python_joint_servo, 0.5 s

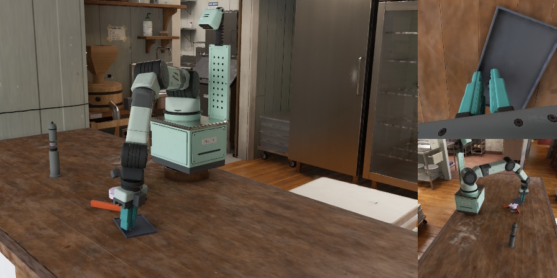R joints -33 74 9 62 -22 51 -51, 495 312 24, 3 -15 -99, -98 -21 0, 13. Camera 1214 1442 597, -66 -71 -23, -74 68 1
arm.servo_j([-0.578, 1.290, 0.161, 1.075, -0.392, 0.886, -0.891])
arm.gripper.move(0.013)

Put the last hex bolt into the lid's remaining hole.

arm.servo_j([-0.580, 1.308, 0.160, 1.060, -0.392, 0.884, -0.890])
